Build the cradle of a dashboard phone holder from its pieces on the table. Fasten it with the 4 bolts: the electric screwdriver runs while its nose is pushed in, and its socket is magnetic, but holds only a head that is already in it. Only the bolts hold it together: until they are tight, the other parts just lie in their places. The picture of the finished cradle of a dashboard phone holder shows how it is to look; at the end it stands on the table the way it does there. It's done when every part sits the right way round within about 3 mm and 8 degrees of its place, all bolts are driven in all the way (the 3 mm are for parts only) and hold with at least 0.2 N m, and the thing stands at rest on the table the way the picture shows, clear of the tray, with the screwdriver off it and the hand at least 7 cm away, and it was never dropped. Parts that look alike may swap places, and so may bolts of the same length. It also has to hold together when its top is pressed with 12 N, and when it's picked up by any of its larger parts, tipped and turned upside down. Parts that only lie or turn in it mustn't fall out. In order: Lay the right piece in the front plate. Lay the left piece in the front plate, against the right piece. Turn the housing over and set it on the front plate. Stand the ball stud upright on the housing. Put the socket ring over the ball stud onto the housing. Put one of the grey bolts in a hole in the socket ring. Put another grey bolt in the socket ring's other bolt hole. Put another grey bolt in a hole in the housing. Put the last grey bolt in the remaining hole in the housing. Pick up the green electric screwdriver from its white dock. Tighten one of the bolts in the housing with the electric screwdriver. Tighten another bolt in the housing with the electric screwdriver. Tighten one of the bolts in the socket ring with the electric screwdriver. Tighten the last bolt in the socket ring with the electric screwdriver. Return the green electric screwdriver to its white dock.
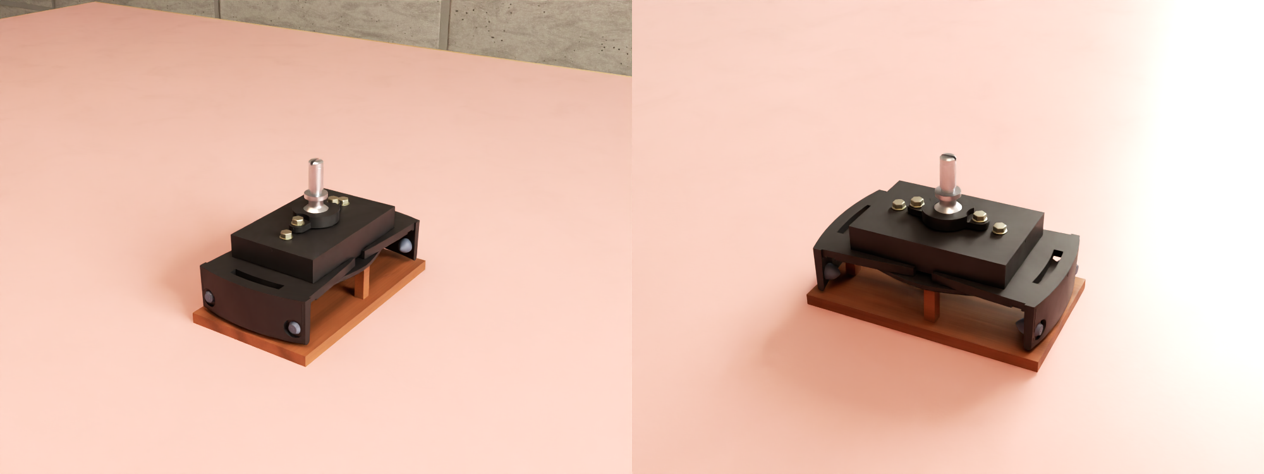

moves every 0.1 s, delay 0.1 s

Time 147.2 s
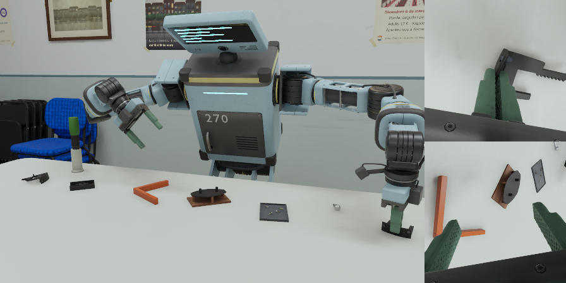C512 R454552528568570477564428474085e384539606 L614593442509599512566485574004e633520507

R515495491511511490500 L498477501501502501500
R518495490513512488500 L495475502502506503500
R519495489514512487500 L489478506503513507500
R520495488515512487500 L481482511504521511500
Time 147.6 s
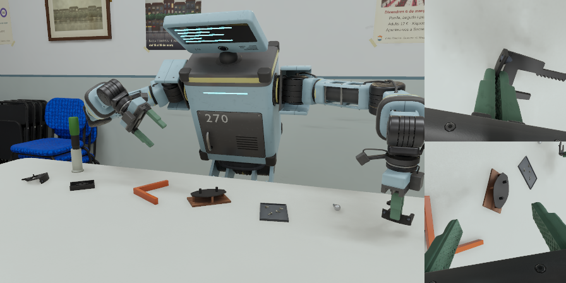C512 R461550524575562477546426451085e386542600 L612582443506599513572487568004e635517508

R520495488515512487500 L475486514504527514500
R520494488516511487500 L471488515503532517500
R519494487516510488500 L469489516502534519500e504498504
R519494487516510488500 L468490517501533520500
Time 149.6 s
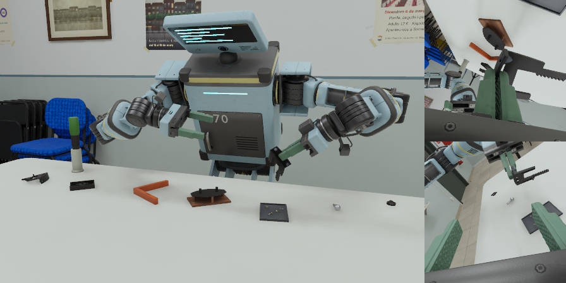C512 R501539498596516477472545415085e404553568 L546554478426555538463514408004e640527513

R516500495504501498500 L471487517476515527500e499510501
R514501497 L471487516475514527500
R511501499 L471486516473512527500
R506501499 L471486516473510527500
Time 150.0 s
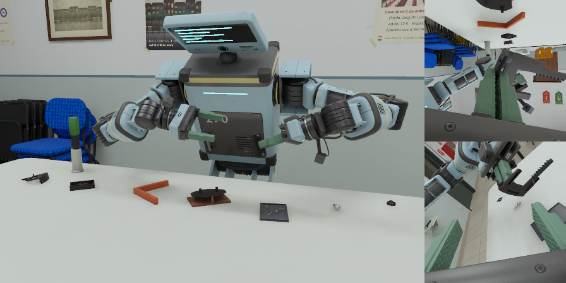C512 R508539496596515477473550418085e407553565 L533548486416536540447462424004e638532513

R503501499 L473487515474508525500e493516499
L475489513477506523500
R500500500 L481492510482504517500
L487495507488503511500
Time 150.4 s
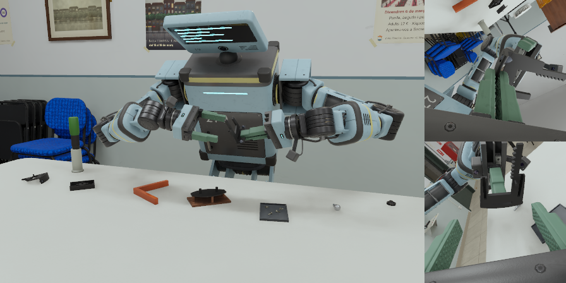C512 R509539495596515477473550418085e408553564 L521543492410519540462421452004e634540512

L493497503494501506500
hold
L500499501
L500500501500500500500
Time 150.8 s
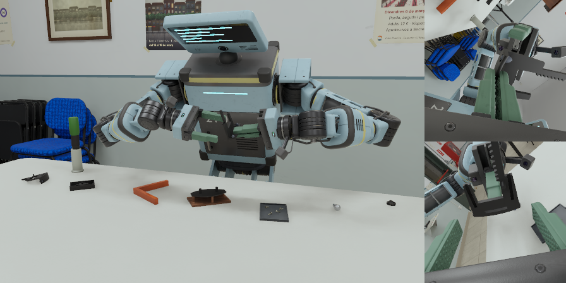C512 R509539495596515477473550418085e408553564 L518542493409515539468415459004e633542512

L500500500
hold
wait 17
R501500500
R503500499
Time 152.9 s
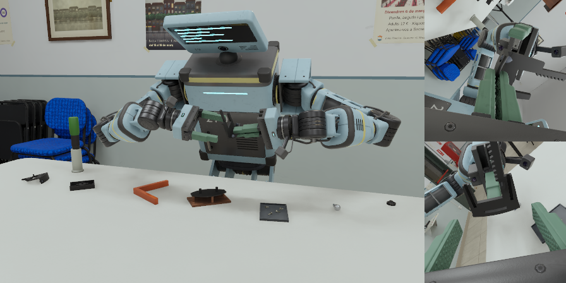C512 R509539495596515477473550418085e408553564 L518542494409515539468415459004e633542512

R506501498500500499500
R510502497500501499500
R514503496
R515502496
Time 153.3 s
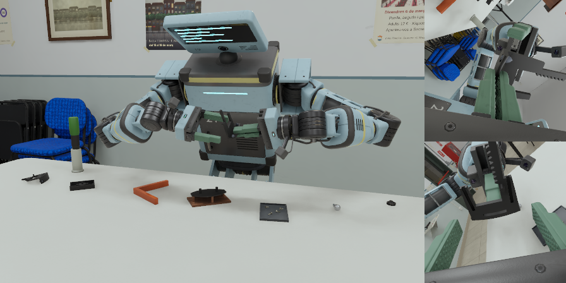C512 R513540494596514476473550418085e411553562 L518542494409515539468415459004e633542512

R513503496
R510502497
R507501498
hold
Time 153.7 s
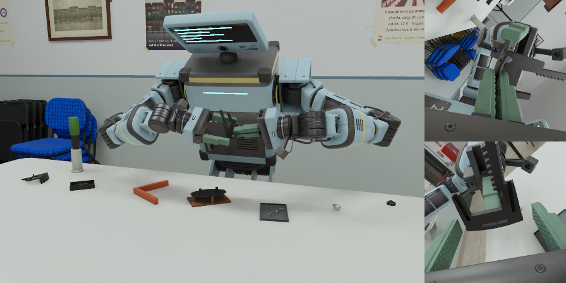C512 R518541493596514476472550418085e414553559 L518542494409515539468415459004e633542512

R501500500
hold
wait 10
R500500500500500499465
hold
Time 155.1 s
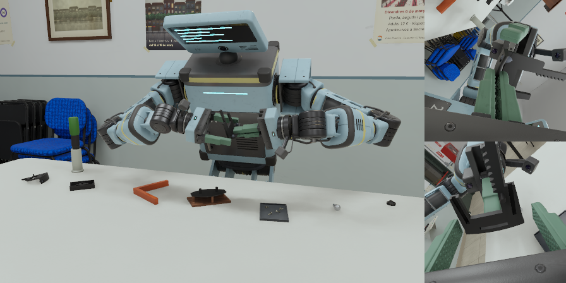C512 R519541493596513476473550418078e414554559 L518542494409515539468415459004e633542512

hold
hold
hold
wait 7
L500500501500501500521
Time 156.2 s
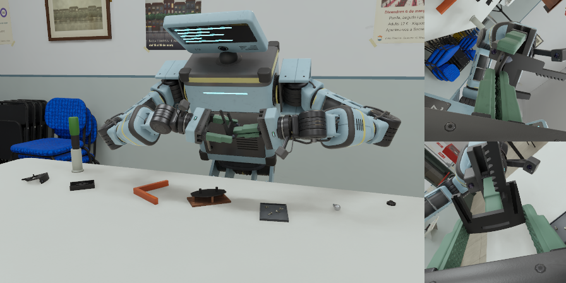C512 R519541493596513476473550418065e414554559 L518542493409516539468415459004e633542512

hold
hold
hold
hold
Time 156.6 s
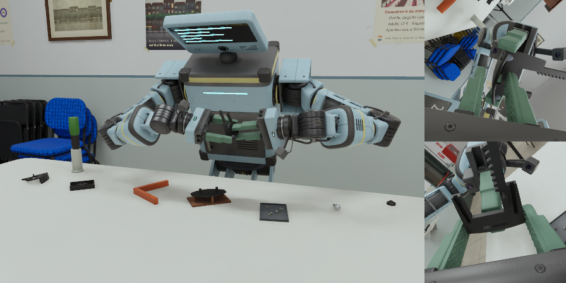C512 R519541493596513476473550418065e414554559 L518542494410516540467415459025e633542512

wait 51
L502499499
R498499500 L506498497e504495501
R496498501 L512498493
R493497502500500501500 L519497490e508502507
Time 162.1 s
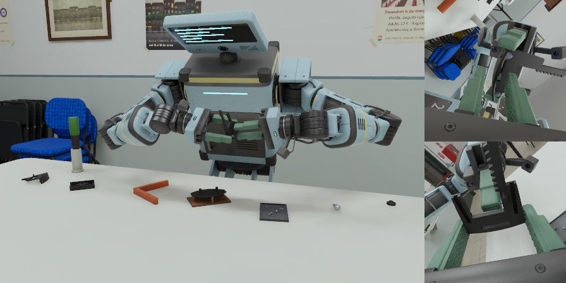C512 R518541493596513476473550418065e413554560 L521541492410516540467415459025e635540513

R490493503499500504500 L525496488
R488487502496500510500 L527496488e510501510
R487480502493500517500 L525496490
R485474503490499526500 L519499494
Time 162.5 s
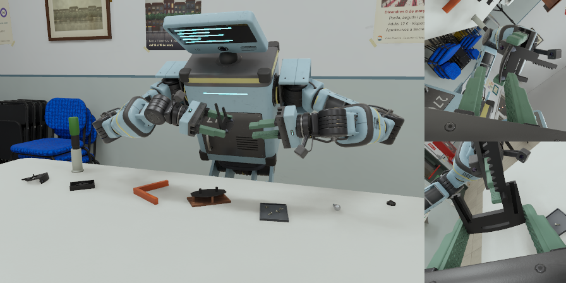C512 R513535494593526475466541415065e408543558 L532539487410516540467415459025e639541517

R480476503488497532500 L512499497
R472486504488495536500
R469502504489492537500e498449496 L501500500
R472521503491490537500 Le500503501
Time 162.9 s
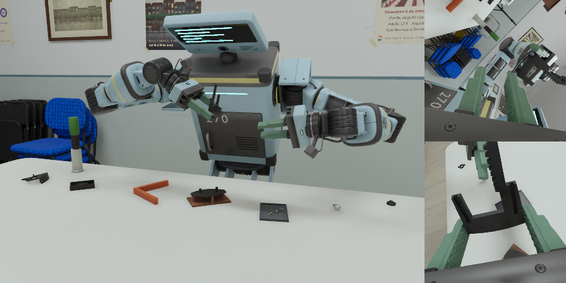C512 R501529496571565473461504408065e404518555 L535539486410516540467415459025e640540518

R477536502493489537500
R484545501495487536500
R488549500497486536500
R489554500500485536500e529489478
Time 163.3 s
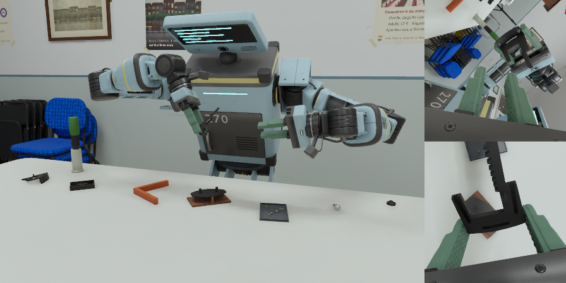C512 R493548496531592477484481403065e411510549 L535539486410516540467415459025e640541518

R488555500503484536500 Le500500501
R487554501505483535500
R489549501506484531500
R491547503507487526500
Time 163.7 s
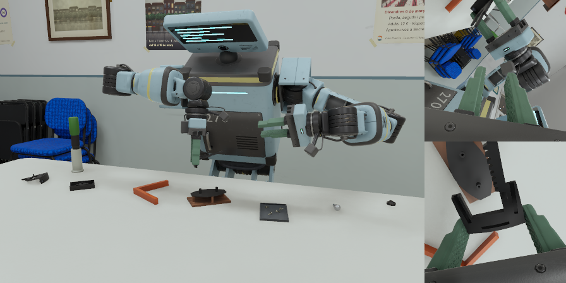C512 R488572496485598486518489402065e428508539 L535539486410516540467415459025e640541518

R494536503506491519500
R497529503504495511500
R499521502502497505500
R500514501
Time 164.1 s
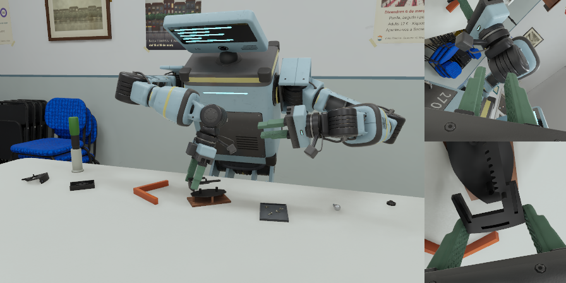C512 R486585497467594490529500404065e437513535 L535539486410516540467415459025e640541518

R500507500
hold
hold
hold
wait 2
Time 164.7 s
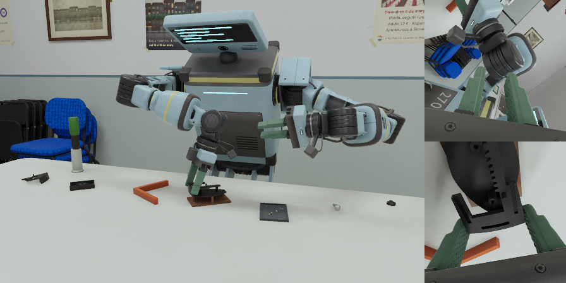C512 R486587497467594490529500404065e437514535 L535539486410516540467415459025e640541518

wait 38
R500501500
R500503499
R500506498500501499500
R500508499
R499509499500500499500
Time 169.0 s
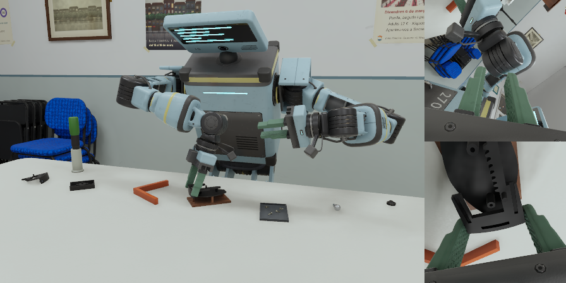C512 R486589497468594490528500404065e437515535 L535539486410516540467415459025e640541518

R500507499500500499500
R500505499
R500503500
hold
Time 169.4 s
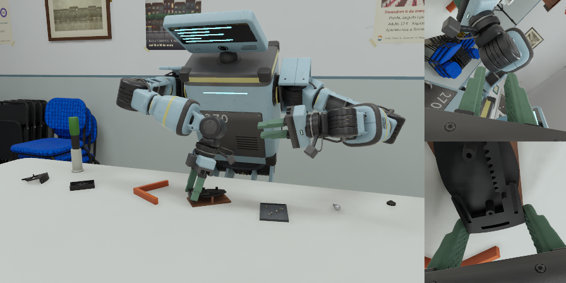C512 R486592497469594490528499404065e437517535 L535539486410516540467415459025e640541518

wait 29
R500501500
R499502500
R499502500
R500502500
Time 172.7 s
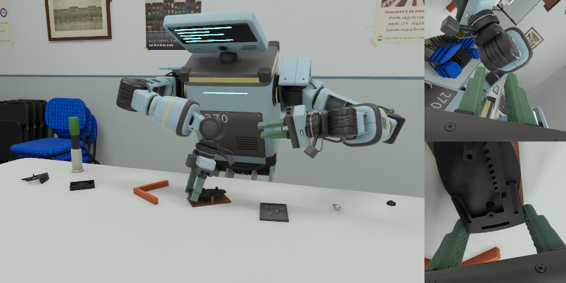C512 R486592497469594490528499404065e437517535 L535539486410516540467415459025e640541518

hold
R500500500
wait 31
R500500500500500500519
hold
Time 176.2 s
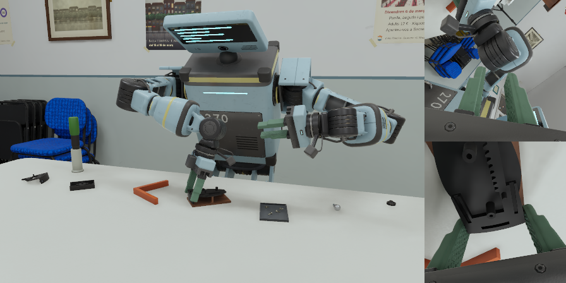C512 R486592497469594490528499404070e437517535 L535539486410516540467415459025e640541518

hold
hold
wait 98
R501496499
R500491499
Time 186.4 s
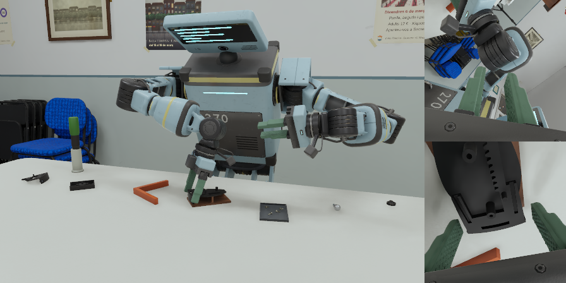C512 R486592497469594490528500404084e437517535 L535539486410516540467415459025e640541518

R499485500
R496482501500502500500
R489481503499506498500
R480483507497512496504
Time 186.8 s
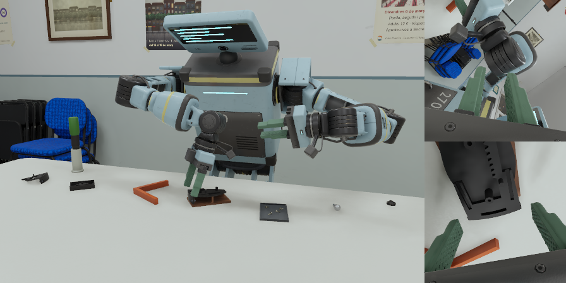C512 R484585497469595491526499403084e434513536 L536539486410516540467415459025e640541518

R468488510495520494500
R460494514494526492500
R456498517494529491497
R453499518494532491500
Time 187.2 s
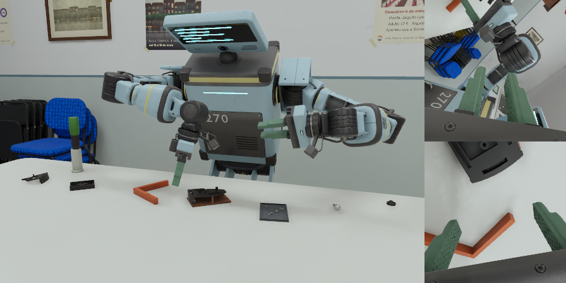C512 R469581502476597492493490401088e415512546 L535539486410516540467415459025e640541518

R453499518494533491500
R452499519495533491500e458501543
R452499520497533491500
R452497520498533491500
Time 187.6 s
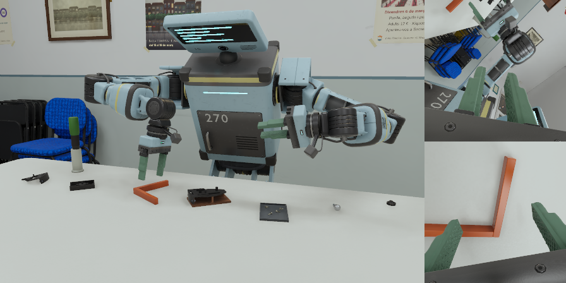C512 R448580511486599493444486418085e395513566 L535539486410516540467415459025e640540518

R452498519498533491500
R452497518499533492500
R452498518500533492500
R454498518501533492500
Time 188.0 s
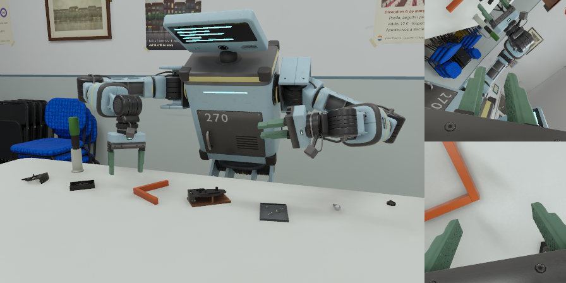C512 R427579519497600495410495457085e384515588 L535539486410516540467415459025e640540518

R455498518502532492500e489498540
R455498518502531492500
R453498519503532493500
R451498520505533493500
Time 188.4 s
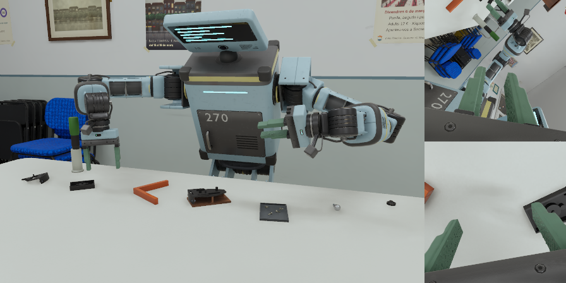C512 R407578528507600496400508506085e381515605 L536539486410516540467415459025e640540518

R450497520505533493500
R450497519506533493500
R452498518507533493500
R453498518508532493500
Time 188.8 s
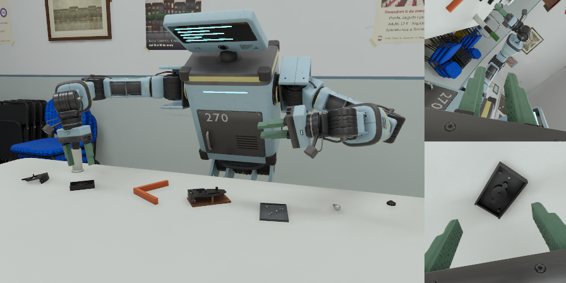C512 R385577536517598498418515555085e380516614 L535539486410516540467415459025e640540518

R454497519508532493500
R454497518509532494500
R453498518511532494500
R454501516511530494500e500498484
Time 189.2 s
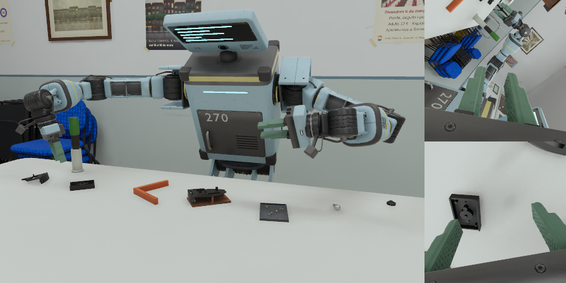C512 R364576545528596500457513589085e380516614 L535539486410516540467415459025e640540518

R460505515509526495500
R468507512508520497500
R479512508506513498500
R489514503503506499500
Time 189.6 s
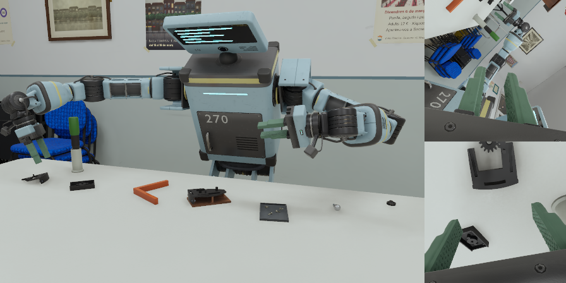C512 R348578551536593501492502600085e380517606 L535539486410516540467415459025e640541518

R496512501501502500500
R499507500
R500503500
hold
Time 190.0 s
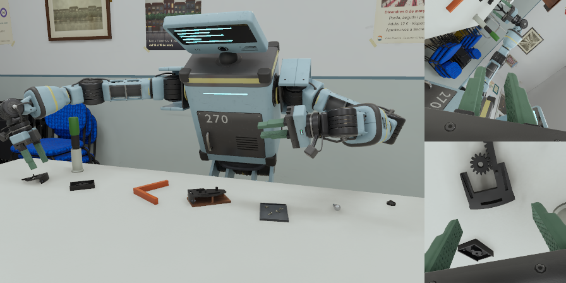C512 R346582552536593501496500600085e381519604 L535539486410516540467415459025e640541518

hold
hold
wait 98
Re500493498
hold
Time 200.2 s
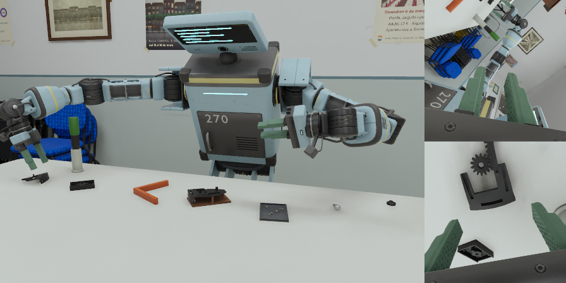C512 R346583551536593501496500600085e381517604 L535539486410516540467415459025e640541518

Re500492497
R500501500
Re501491497
hold
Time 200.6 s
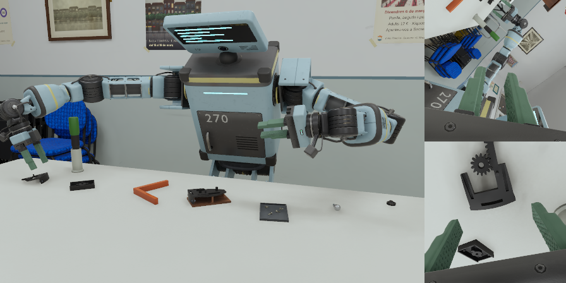C512 R346583551536593501496500600085e381514602 L535539486410516540467415459025e640541518

Re501491496
hold
Re501493497
hold
